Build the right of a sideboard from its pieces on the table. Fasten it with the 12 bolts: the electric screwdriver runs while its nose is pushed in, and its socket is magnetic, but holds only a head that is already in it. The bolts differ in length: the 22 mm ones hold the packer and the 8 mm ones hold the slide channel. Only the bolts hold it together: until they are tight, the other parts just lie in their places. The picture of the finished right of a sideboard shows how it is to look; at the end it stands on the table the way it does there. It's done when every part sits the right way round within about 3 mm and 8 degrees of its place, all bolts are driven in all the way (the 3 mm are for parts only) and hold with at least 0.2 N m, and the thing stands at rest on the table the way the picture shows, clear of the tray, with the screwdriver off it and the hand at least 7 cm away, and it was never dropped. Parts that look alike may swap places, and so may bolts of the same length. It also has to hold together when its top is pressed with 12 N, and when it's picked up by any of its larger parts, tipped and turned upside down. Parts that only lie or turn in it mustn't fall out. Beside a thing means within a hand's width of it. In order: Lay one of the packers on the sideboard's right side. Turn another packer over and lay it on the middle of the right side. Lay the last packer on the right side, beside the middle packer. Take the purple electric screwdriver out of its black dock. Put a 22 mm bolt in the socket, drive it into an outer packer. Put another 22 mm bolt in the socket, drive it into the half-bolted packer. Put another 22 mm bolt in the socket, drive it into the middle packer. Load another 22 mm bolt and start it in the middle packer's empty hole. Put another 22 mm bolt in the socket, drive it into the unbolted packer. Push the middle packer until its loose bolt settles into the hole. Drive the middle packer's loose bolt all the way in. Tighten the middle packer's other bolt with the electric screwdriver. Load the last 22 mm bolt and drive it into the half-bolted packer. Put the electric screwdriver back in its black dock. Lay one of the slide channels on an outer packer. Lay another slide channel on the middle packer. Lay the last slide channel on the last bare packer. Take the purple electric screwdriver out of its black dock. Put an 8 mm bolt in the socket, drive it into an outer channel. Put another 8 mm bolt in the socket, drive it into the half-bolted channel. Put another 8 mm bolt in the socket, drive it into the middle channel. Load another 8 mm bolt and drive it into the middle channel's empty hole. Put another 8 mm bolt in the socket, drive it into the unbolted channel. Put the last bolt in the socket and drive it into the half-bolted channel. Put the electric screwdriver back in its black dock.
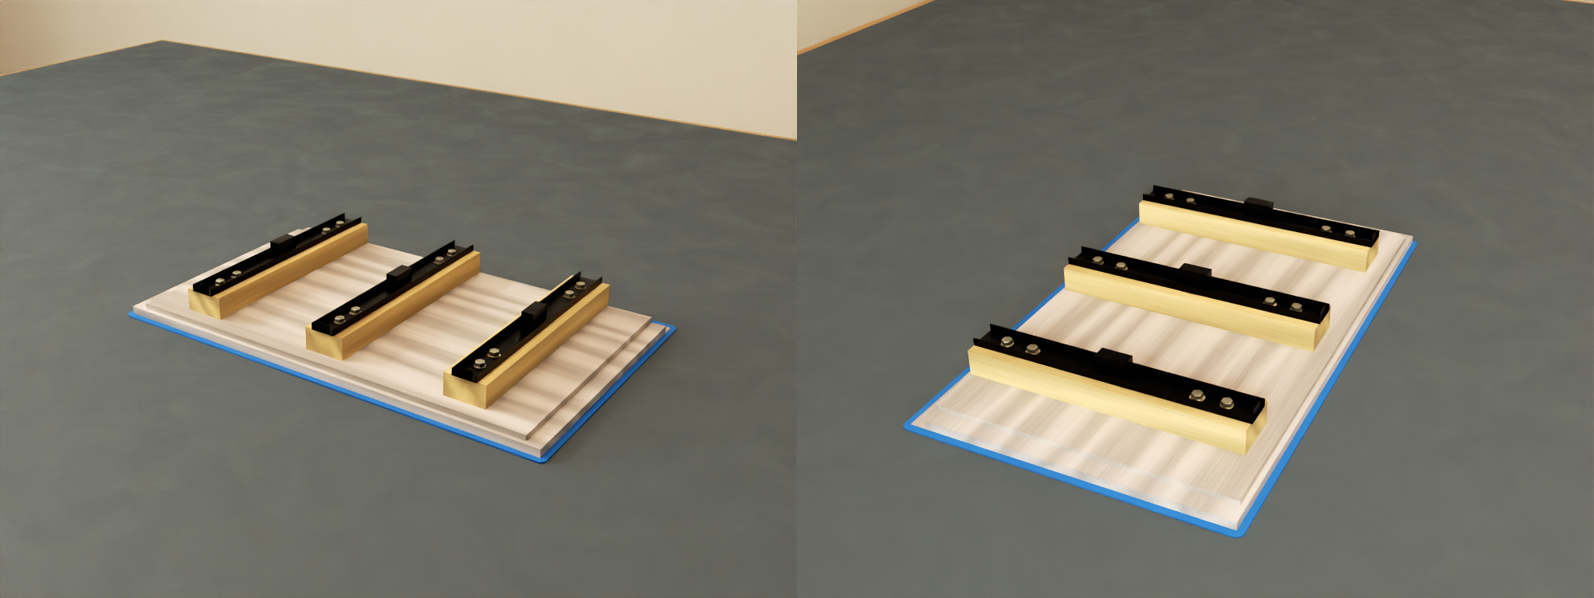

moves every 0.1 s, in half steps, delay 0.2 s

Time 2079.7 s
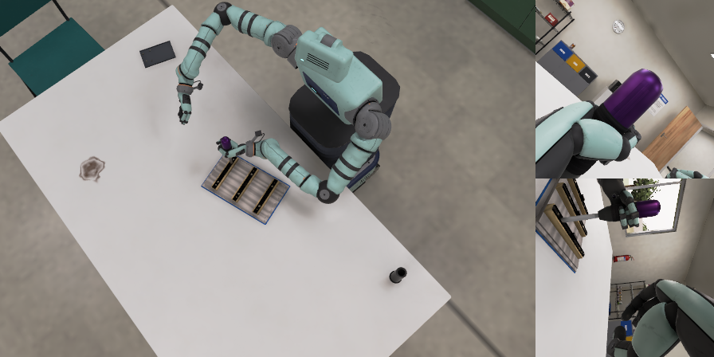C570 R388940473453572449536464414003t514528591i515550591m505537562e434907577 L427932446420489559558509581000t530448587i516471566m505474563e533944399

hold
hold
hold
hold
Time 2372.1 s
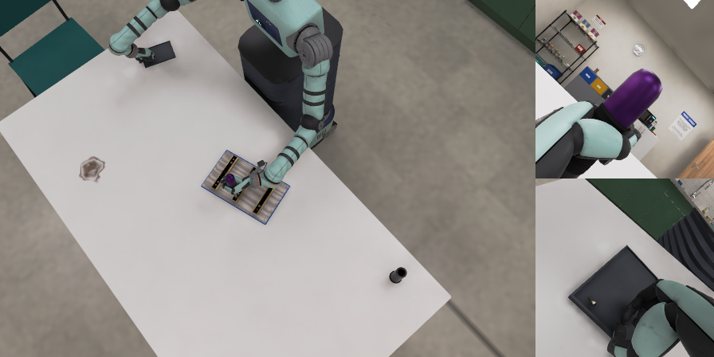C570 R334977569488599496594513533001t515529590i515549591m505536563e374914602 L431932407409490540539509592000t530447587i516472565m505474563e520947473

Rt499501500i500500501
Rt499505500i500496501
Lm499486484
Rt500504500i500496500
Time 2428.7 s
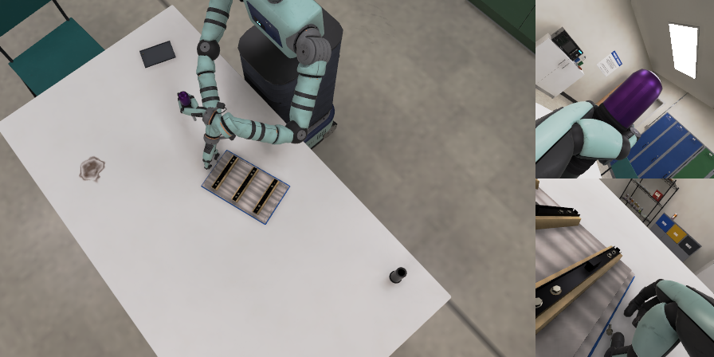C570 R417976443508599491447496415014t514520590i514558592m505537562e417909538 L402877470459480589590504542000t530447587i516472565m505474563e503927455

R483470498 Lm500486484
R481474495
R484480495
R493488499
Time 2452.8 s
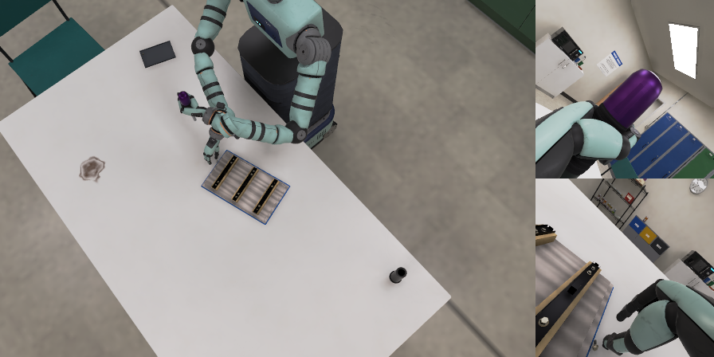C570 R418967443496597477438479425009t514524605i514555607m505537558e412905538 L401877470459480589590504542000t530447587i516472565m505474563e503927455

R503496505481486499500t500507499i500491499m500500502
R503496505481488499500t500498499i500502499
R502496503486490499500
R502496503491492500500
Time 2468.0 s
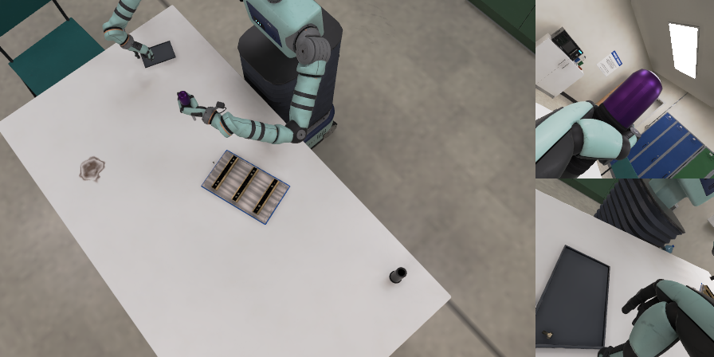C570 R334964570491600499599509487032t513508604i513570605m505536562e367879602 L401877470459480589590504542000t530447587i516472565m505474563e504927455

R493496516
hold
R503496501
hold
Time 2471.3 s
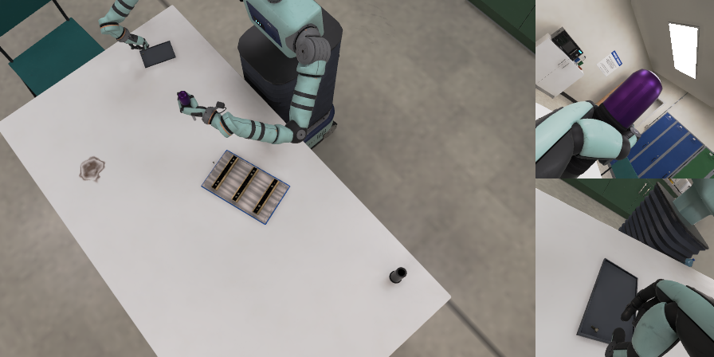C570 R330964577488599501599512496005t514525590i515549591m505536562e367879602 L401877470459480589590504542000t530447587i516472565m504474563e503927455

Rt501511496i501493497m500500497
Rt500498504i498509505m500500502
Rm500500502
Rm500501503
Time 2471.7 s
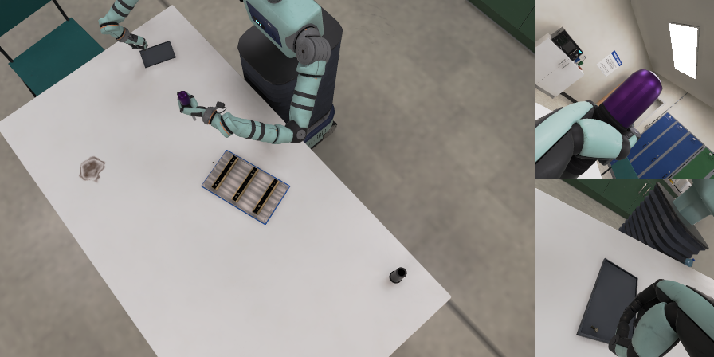C570 R330964577488599501599512496000t515532587i517541588m505536558e367879602 L401877470459480589590504542000t530447587i516472565m504474563e503927455

Rm500500502 Lm501486484
hold
hold
R505500502500498500500
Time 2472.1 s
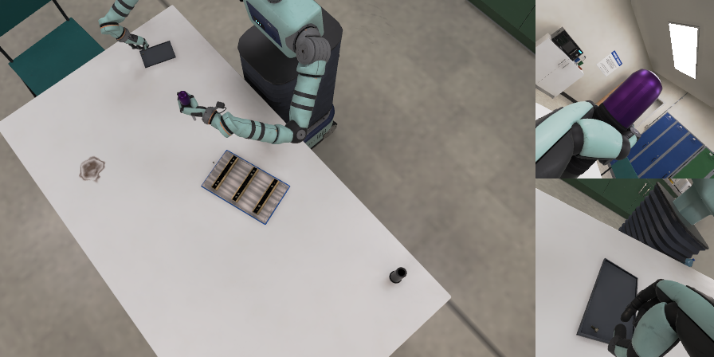C570 R330964577488599501599512496001t515530591i515549592m505536562e367879602 L401877470459480589590504542000t530447587i516472565m505474563e503927455

R507518501
R507532501
R504522500
R503506501499498503500
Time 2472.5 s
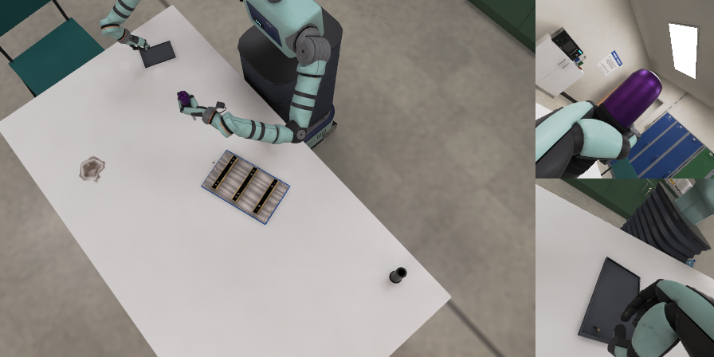C570 R331968577488599501599512497001t515529591i515549592m505536562e367882601 L401877470459480589590504542000t530447587i516472565m505474563e503927455

Lm500487483
R505494502500500500500
hold
hold
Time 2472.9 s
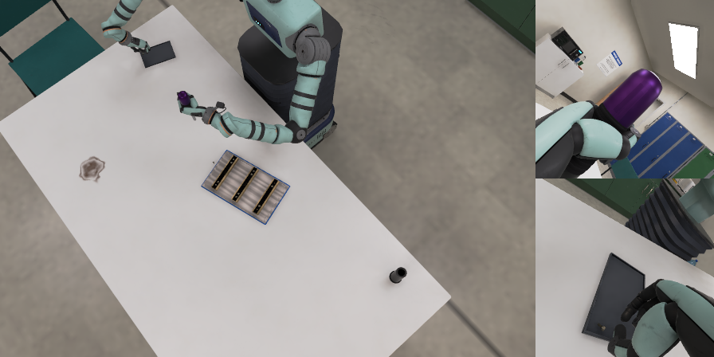C570 R331969577488599500599512498001t515529591i515549592m505536562e367883601 L401877470459480589590504542000t530447587i516472565m505474563e504927455

hold
Lm500486484
hold
hold
hold
hold
hold
Lm499487483
hold
hold
hold
hold
hold
Lm501486484
hold
hold
hold
hold
hold
hold
hold
hold
hold
hold
hold
hold
hold
hold
hold
hold
hold
hold
hold
Lm500487483
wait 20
Lm499486484
hold
hold
hold
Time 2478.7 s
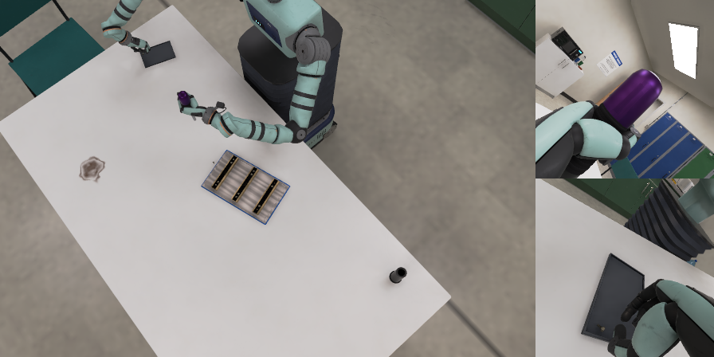C570 R331969577488599500599512498001t515529591i515549592m505536562e367883601 L401877470459480589590504542000t530447587i516472565m504474563e503927455

hold
Lm501487484
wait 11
Li502492476
hold
hold
hold
Li501492476
hold
hold
hold
hold
hold
Li500491476
hold
hold
hold
hold
hold
hold
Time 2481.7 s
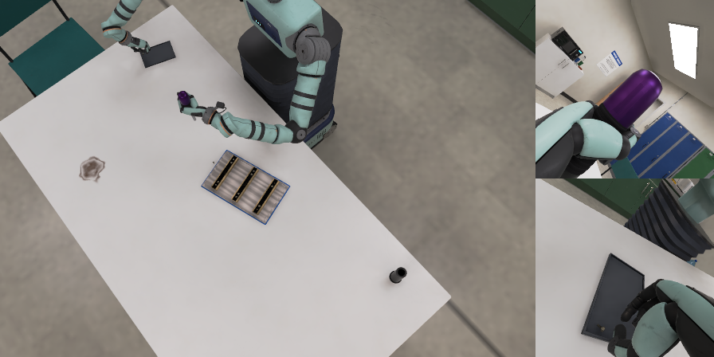C570 R331969577488599500599512498001t515529591i515549592m505536562e367883601 L401877470459480589590504542000t530447587i516472565m505474563e503927455

hold
R504500502
R501512506499500498500
R500522512498502497500 Li501492476
R501524511500502496500
R502520508
R504514502
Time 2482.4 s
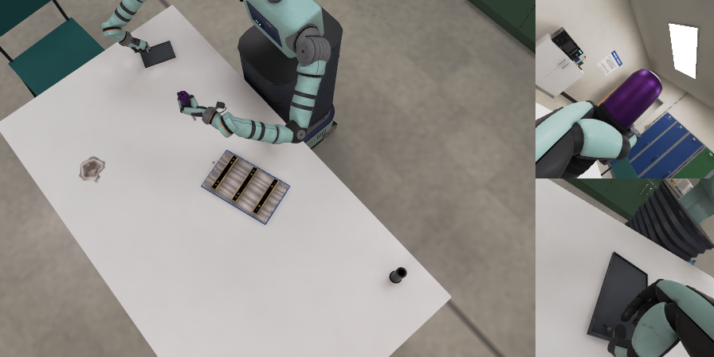C570 R330973578490599500599510497001t515529591i515549592m505536562e368889599 L401877470459480589590504542000t530447587i516472565m505474563e504927455

R504508502
R504502500
R505500502 Lm499487484
hold
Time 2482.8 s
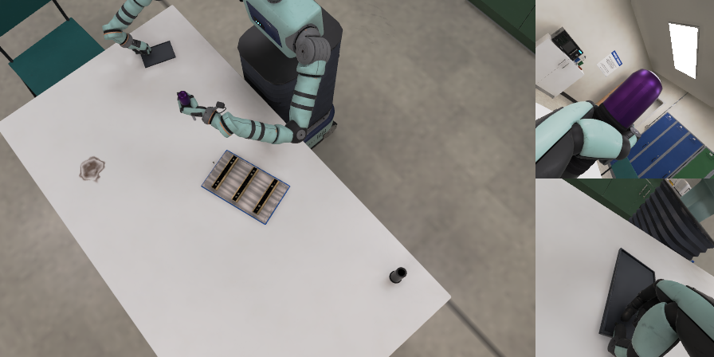C570 R330977579491600500599509497001t515530590i515549592m505536562e368892598 L401877470459480589590504542000t530447587i516472565m505474563e504927455

Rt500503501i501496500
Rt500505501i501495500
Ri501495500
Rt500504500i500495499 Lm501487484
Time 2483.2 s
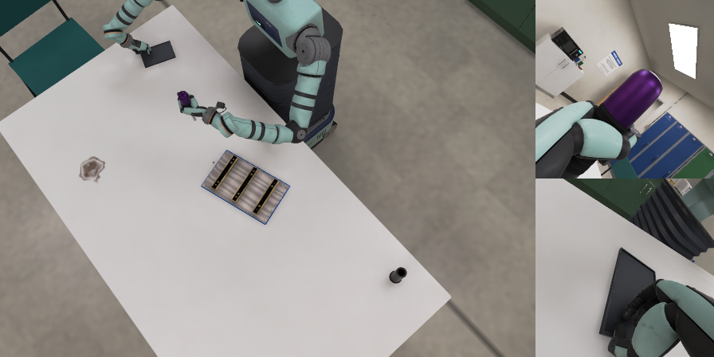C570 R330977579490600500599510497000t515531590i516548592m505536562e368892598 L401877470459480589590504542000t530447587i516472565m504474563e503927455

Rt500499500i500499500
Rt500501498i500498498m500500499
Rm500500498
R503498501t500502499i500498499m500500497
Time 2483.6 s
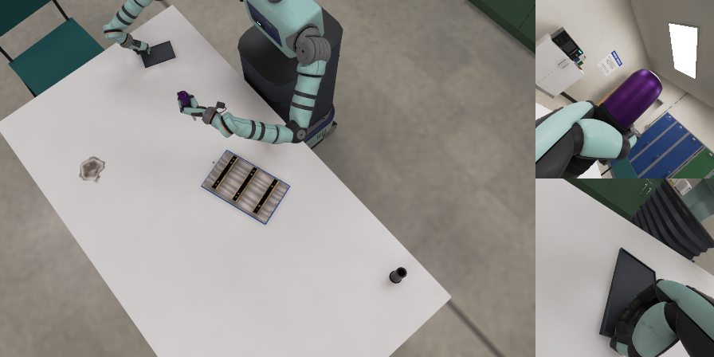C570 R330977579490600500599510497000t515533591i516545592m505536562e368892598 L401877470459480589590504542000t530447587i516472565m505474563e503927455

hold
Rm500500498
Rm500500498
R503498501499500498500
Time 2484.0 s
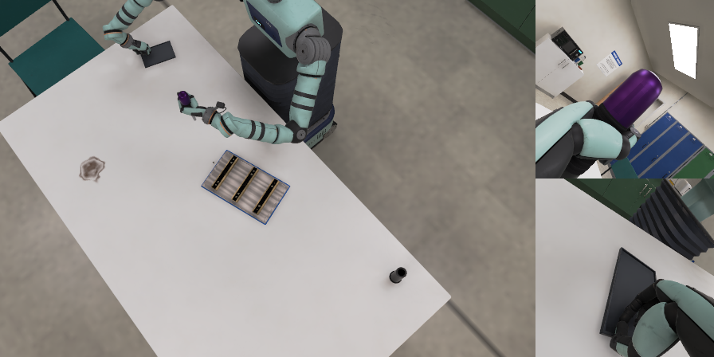C570 R330977579490600500599510497000t515533590i516544591m505536559e368892598 L401877470459480589590504542000t530447587i516472565m505474563e503927455

R505498502500500496500
R508496502501500493500
R510496501499502489500
R513494499498506488500
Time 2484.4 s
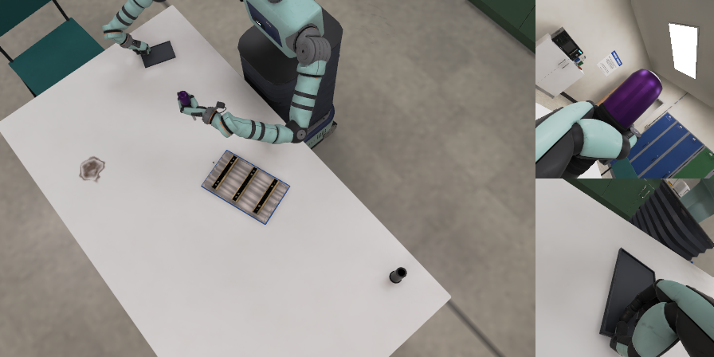C570 R330977579493600500600507497000t515533590i516544592m506536558e369895596 L401877470459480589590504542000t530447587i516472565m505474563e503927455

R519494496501516493500
R520496495501526497500
R523494496500530500500
R525494495500530500500
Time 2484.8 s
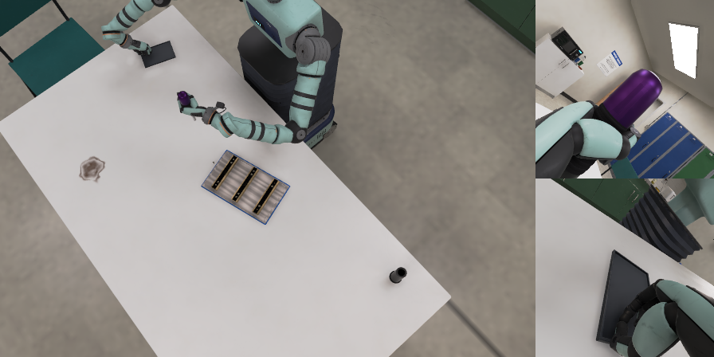C570 R332977578500600500600500490000t515533590i516544592m506536558e369897596 L401877470459480589590504542000t530447587i516472565m505474563e503927455

R524494493498530501500
R522494494498530501500
R521494493499530498500
R519494494499528498500
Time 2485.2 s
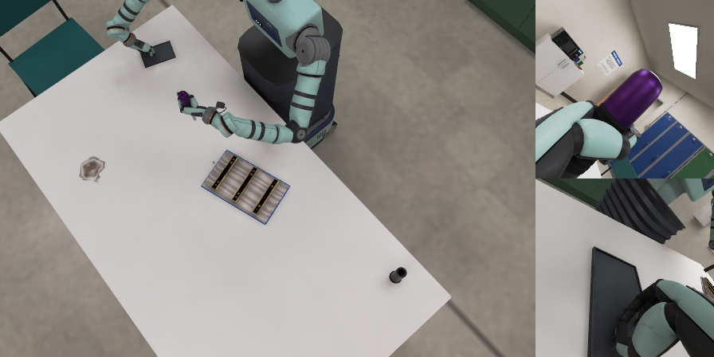C570 R337977577499600500594501465000t515533590i516544592m506536558e368889607 L401877470459480589590504542000t530447587i516472565m505474563e503927455

R514496497500520500500
R509498500500512500500
Li502492476
hold
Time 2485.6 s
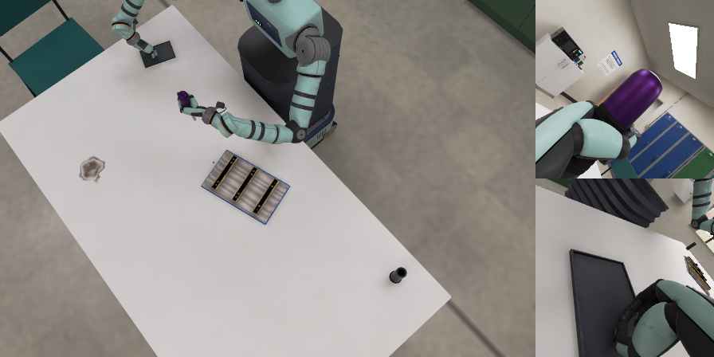C570 R340977576500600500586500449000t515533590i516544592m506536558e368886612 L401877470459480589590504542000t530447587i516472565m505474563e503927455

Lm500487483
R504496500
Li501492476
hold
Rt500501499
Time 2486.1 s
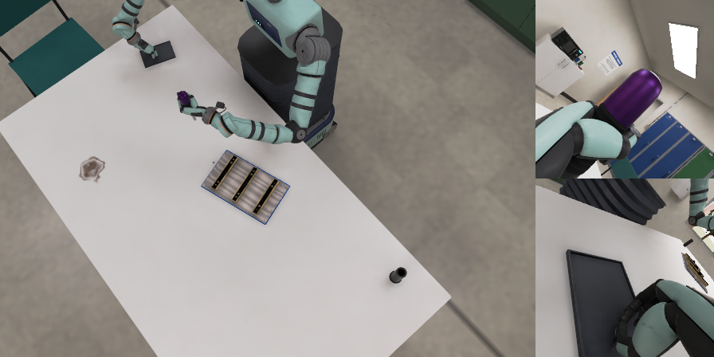C570 R341977575500600500585500448000t515533590i516544592m506536558e368886612 L401877470459480589590504542000t530447587i517472565m505474563e503927455

Rt500501500i500499500
Rt500499500i500501500
Ri500502500
R503496501t500498500i500503500 Li500491476
Rt500496500i499505500m500500502
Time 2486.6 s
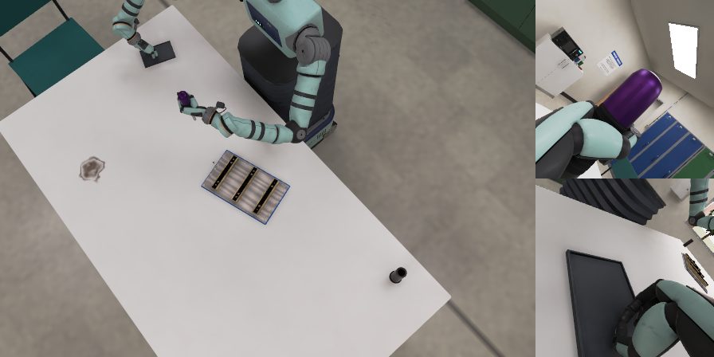C570 R341977575500600500585500448000t515533590i516545592m506536558e368886612 L401877470459480589590504542000t530447587i517472565m505474563e503927455

Rm500500503
Rm500500504
Rm500500502
R503486501t500499500m500500502
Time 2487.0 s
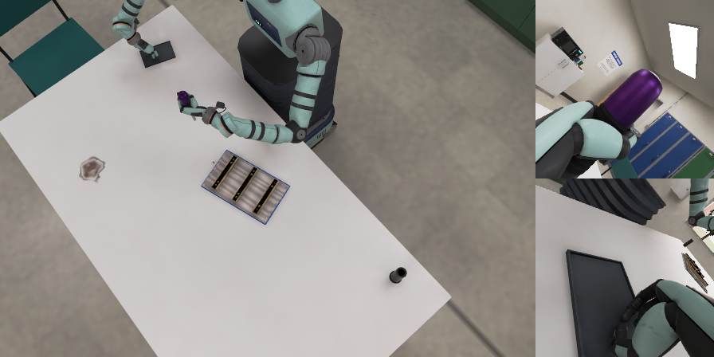C570 R341977576500600500585500448001t515530590i515549592m506536560e368886612 L401877470459480589590504542000t530447587i516472565m505474563e503927455

R502476499
R500466491498500501500
R499460482
R498472485
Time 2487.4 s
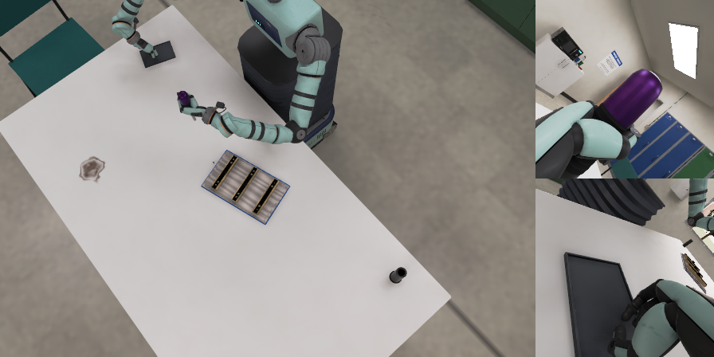C570 R340974575500600500585500448002t515529590i515550592m506536562e368883613 L401877470459480589590504542000t530447587i516472565m505474563e503927455

Li501492476
Lm500486484
R503496501
hold
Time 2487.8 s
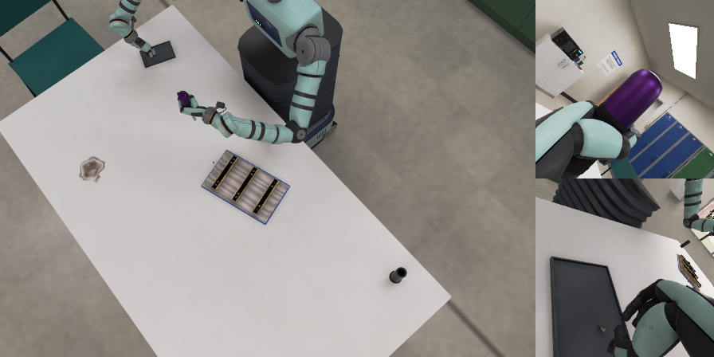C570 R340970573500600499585500448002t515529590i515550592m506536562e368882612 L401877470459480589590504542000t530447587i516472565m505474563e503927455

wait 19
Li502492476
hold
hold
hold
hold
Li501492476
hold
hold
hold
hold
Li500491476
hold
hold
hold
hold
hold
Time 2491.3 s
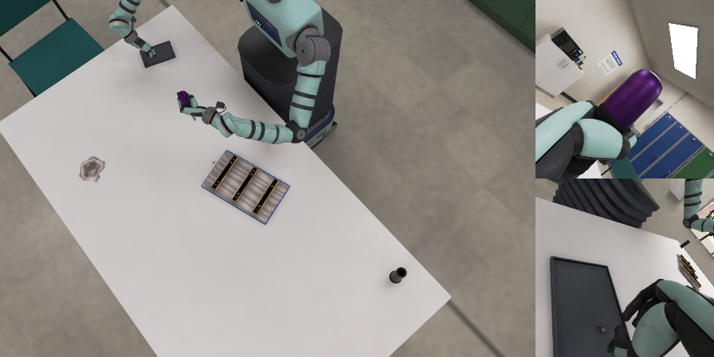C570 R340970573500600499585500448002t515529590i515550592m506536562e368882612 L401877470459480589590504542000t530447587i516472565m504474563e503927455

hold
hold
hold
Li501492476
Lm500487483
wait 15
Li502492476
Lm501486484
hold
hold
hold
Li501492476
hold
hold
Li500491476
Lm500487483
hold
hold
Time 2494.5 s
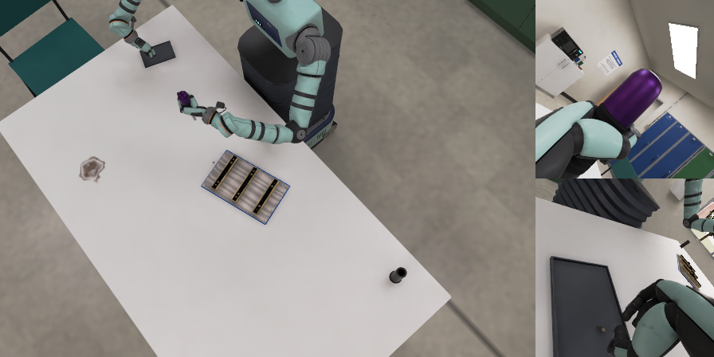C570 R340970573500600499585500448002t515529590i515550592m506536562e368882612 L401877470459480589590504542000t530447587i516472565m505474563e503927455

Lm499487484
hold
hold
hold
hold
hold
Lm501487484
Li501492476
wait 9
R506508506501502502500
R507522512
R507524512500502500500
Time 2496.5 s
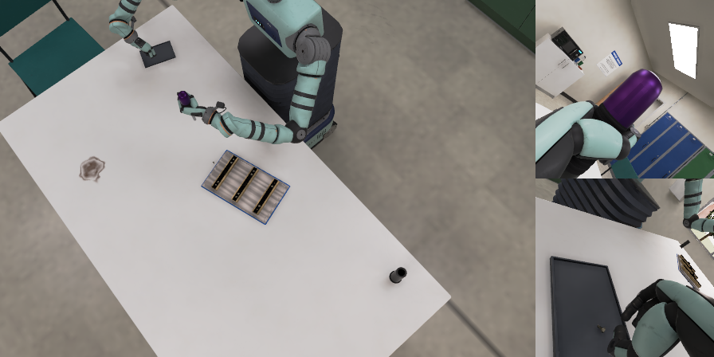C570 R340971573499600500585500447002t515529590i515550592m506536562e368882612 L401877470459480589590504542000t530447587i516472565m505474563e503927455

R505518509
R503514505
R503512501
R504506500
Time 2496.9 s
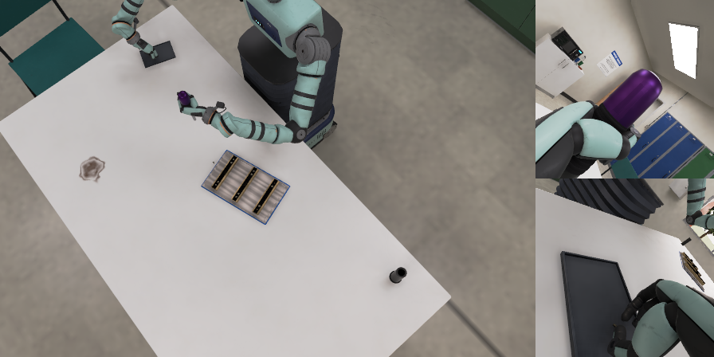C570 R340976575500600500584500446002t515529590i515550592m506536562e368886612 L401877470459480589590504542000t530447587i516472565m505474563e503927455

R503500501 Li502492476
Lm500487484
Rt500505500i501496500
hold
Ri500496500
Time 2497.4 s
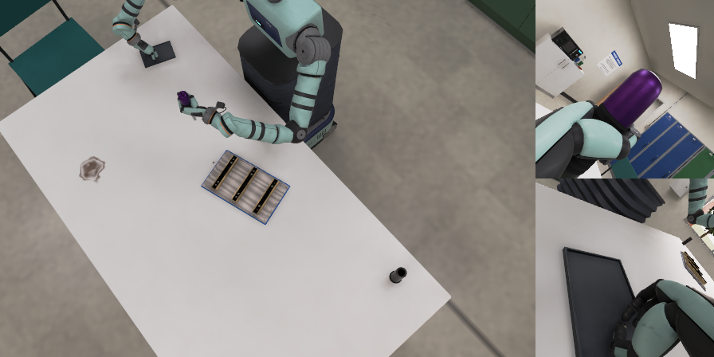C570 R340977575500600500584500446002t515529590i515550591m506536562e368887612 L401877470459480589590504542000t530447587i517472565m505474563e503927455

Rt500503500i500496500 Li501492476
Rt500503500i500496500
Rt500499500i500501501
Rt500501499i500499499m500500499
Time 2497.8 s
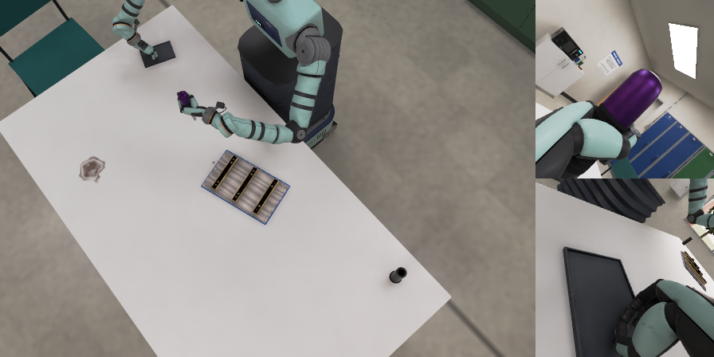C570 R340977575500600500584500446000t515533590i516545591m506536562e368887612 L401877470459480589590504542000t530447587i517472565m505474563e503927455

Rt500502498m500500497 Li500491476
Ri500497499
Rm500500497
Rm500500497
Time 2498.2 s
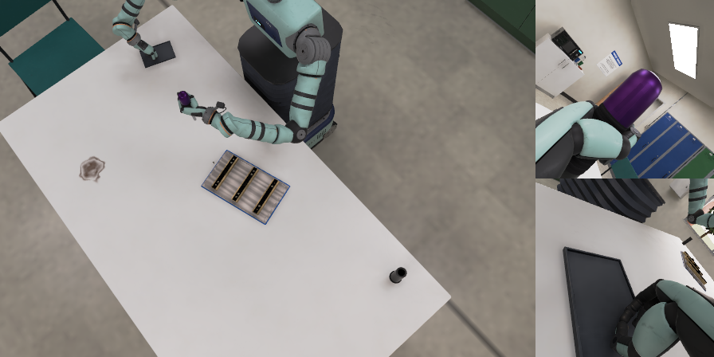C570 R340977575500600500584500446000t515534590i516545591m506536560e368887612 L401877470459480589590504542000t530447587i516472565m505474563e503927455

hold
Rm500500498 Lm499487484
Rm500501498
hold
hold
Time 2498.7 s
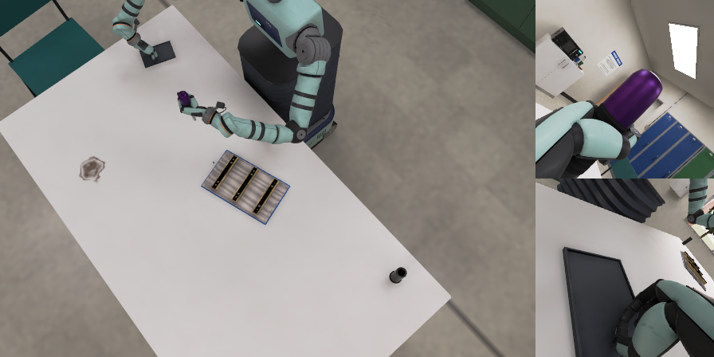C570 R340977575500600500584500446000t515533590i516544591m506536557e368887612 L401877470459480589590504542000t530447587i516472565m504474563e503927455

Li501492476
Lm501487484
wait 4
R504494502t500502500i500498499 L500494500i501492476
R504490502498500501500t500501500m500500501 L497494499
R507482492491498505500i500499499 L496494500497498499500
R515470478483494510500e502472515 L495494498
